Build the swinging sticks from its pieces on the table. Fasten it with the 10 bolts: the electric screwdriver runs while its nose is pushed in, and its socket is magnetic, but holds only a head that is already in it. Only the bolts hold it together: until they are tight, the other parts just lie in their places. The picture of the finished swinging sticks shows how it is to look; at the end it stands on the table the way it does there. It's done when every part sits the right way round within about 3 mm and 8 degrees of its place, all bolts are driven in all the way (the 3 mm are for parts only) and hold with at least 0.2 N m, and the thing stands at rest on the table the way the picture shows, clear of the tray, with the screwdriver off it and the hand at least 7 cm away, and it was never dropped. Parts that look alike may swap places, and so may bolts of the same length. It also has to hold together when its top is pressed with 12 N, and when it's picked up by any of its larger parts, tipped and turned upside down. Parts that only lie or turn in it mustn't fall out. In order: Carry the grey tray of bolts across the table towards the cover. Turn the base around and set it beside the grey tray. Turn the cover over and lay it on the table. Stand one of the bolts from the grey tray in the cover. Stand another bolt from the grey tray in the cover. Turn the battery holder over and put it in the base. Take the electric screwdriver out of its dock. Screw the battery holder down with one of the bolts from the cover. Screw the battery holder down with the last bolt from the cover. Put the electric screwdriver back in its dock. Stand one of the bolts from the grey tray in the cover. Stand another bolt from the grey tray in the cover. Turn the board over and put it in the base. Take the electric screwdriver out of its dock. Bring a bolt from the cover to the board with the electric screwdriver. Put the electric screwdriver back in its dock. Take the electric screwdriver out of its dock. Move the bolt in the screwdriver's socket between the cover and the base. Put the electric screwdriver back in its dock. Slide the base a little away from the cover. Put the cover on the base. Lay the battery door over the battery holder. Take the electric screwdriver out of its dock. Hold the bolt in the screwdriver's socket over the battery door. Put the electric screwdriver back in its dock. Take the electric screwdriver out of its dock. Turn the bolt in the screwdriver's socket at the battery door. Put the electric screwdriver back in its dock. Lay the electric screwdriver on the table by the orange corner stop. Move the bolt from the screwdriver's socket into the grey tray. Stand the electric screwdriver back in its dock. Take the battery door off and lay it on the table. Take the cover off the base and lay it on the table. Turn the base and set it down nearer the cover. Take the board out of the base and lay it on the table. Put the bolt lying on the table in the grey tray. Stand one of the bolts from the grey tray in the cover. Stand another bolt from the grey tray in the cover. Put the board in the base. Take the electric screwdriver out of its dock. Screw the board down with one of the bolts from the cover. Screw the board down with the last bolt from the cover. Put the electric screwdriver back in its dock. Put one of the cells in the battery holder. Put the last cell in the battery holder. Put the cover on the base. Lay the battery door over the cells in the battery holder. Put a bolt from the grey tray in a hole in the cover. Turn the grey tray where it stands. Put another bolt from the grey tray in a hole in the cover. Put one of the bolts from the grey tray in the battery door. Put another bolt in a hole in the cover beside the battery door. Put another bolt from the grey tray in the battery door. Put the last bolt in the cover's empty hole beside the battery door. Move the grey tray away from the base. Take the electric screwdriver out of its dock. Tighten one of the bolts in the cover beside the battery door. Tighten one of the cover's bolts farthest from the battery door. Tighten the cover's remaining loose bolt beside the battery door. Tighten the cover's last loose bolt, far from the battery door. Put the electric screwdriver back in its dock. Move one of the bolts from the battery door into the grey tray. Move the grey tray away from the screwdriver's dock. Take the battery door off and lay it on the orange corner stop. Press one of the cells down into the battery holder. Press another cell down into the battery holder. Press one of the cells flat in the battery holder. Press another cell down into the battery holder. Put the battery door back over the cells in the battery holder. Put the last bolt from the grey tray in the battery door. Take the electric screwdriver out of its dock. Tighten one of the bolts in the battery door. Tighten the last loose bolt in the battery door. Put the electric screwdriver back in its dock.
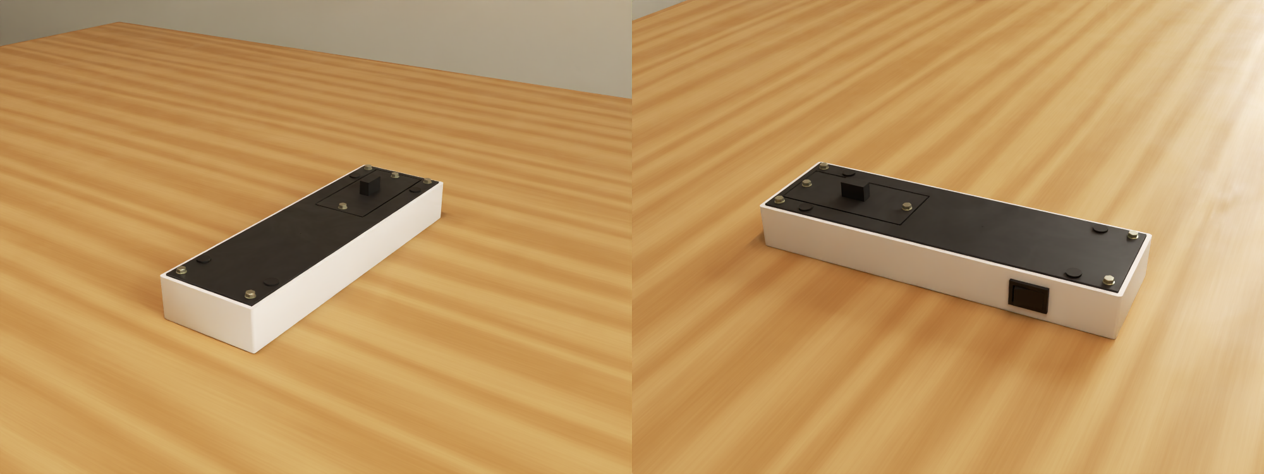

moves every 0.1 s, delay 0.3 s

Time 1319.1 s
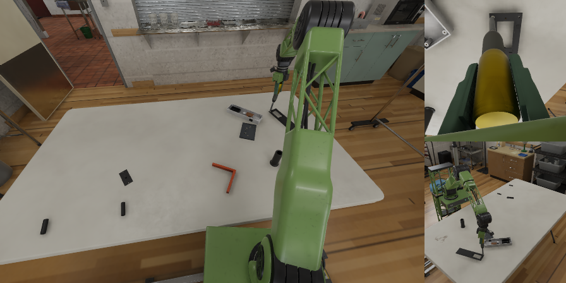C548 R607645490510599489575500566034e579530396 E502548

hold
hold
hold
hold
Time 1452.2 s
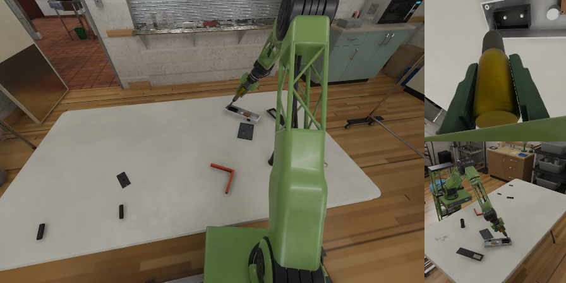C548 R542649492452587512574548453034e563522393 E502548

hold
hold
hold
hold
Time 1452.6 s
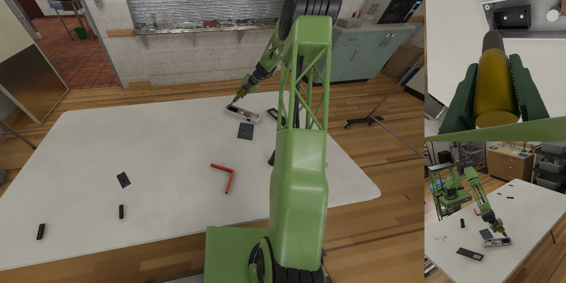C548 R542650491449585514573551454034e564522393 E502548

hold
hold
hold
hold
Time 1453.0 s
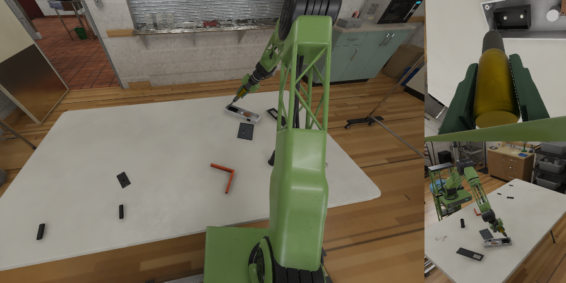C548 R542650491449585514573551454034e564522393 E502548

hold
hold
hold
hold
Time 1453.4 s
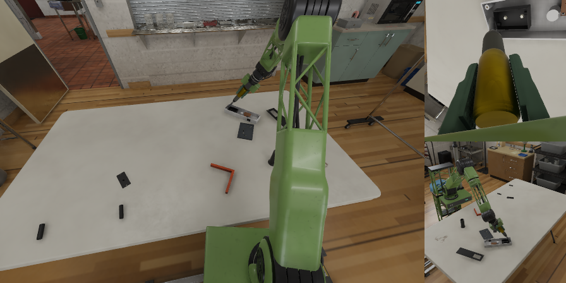C548 R542650491449585514573551454034e564522393 E502548

hold
hold
hold
hold
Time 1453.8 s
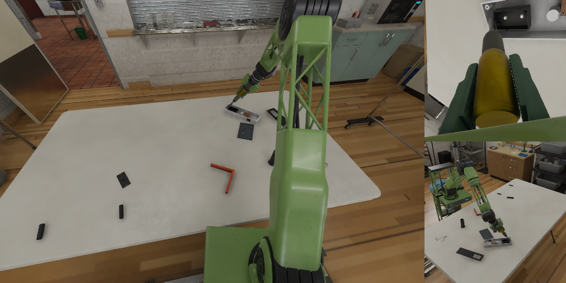C548 R542650491449585514573551454034e564522393 E502548

hold
hold
hold
hold
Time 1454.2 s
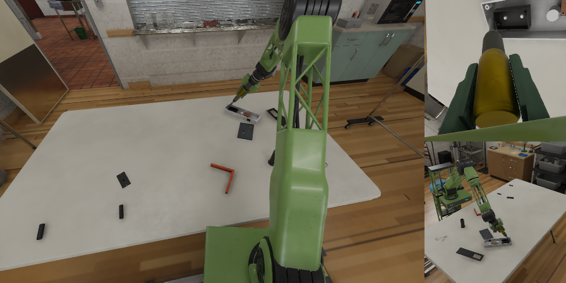C548 R542650491449585514573551454034e564522393 E502548

hold
hold
hold
hold
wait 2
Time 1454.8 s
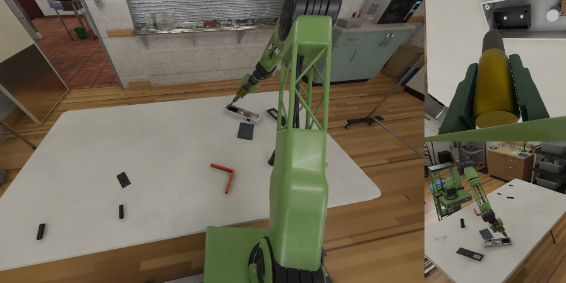C548 R542650491449585514573551454034e564522393 E502548

hold
hold
hold
hold
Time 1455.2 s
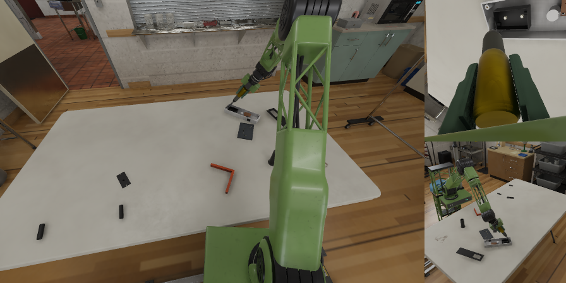C548 R542650491449585514573551454034e564522393 E502548

hold
hold
hold
hold
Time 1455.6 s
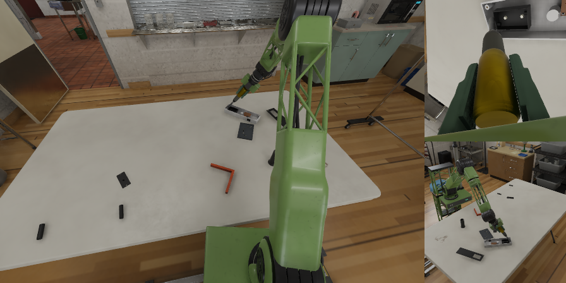C548 R542650491449585514573551454034e564522393 E502548

hold
hold
hold
hold
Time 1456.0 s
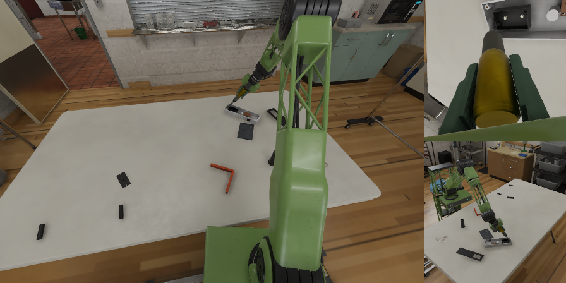C548 R542650491449585514573551454034e564522393 E502548

hold
hold
hold
hold
hold
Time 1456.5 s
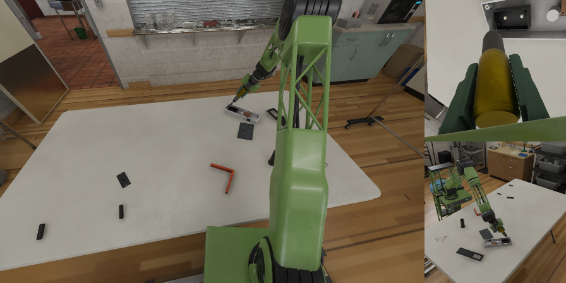C548 R542650491449585514573551454034e564522393 E502548

hold
hold
hold
hold
hold
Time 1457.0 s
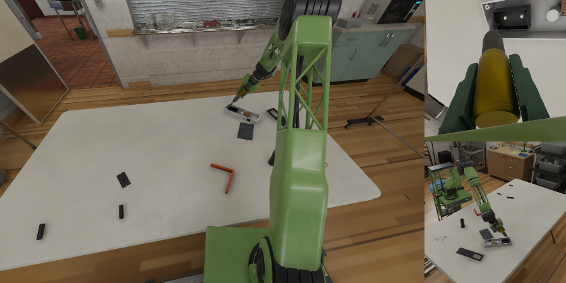C548 R542650491449585514573551454034e564522393 E502548

R501500499500500501500
R502501498501500501500
R503502498501500502500
R503501498501500501500
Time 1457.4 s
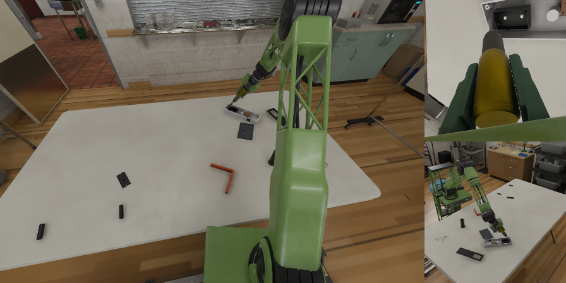C548 R542650491449585514573551454034e564522393 E502548

hold
hold
R500500500499500499500
hold
